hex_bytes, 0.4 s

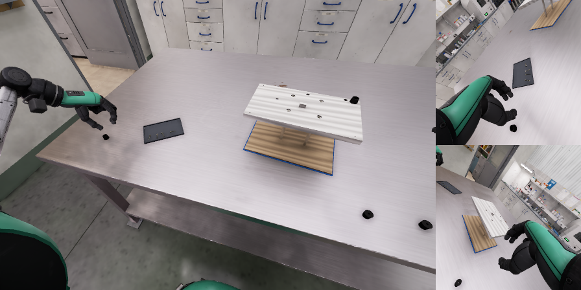R 370 237 198, -10 94 33, -28 -34 90, 42, tips 15 18 124, 24 75 125, 6 76 125, -10 41 66, -21 39 59. L -391 393 463, 6 100 4, -75 7 -66, 27, tips 15 -26 125, 23 -68 125, 6 -68 125, -10 -40 66, -21 -39 59. Base. Head 18 39. Camera 491, -4 75 66, 100 5 0

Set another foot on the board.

8008008008008008008F18008008008008008008008008008008008008008008005B99409C77627E97C1B20800800800800800800800800800800800800800800800800800800800800
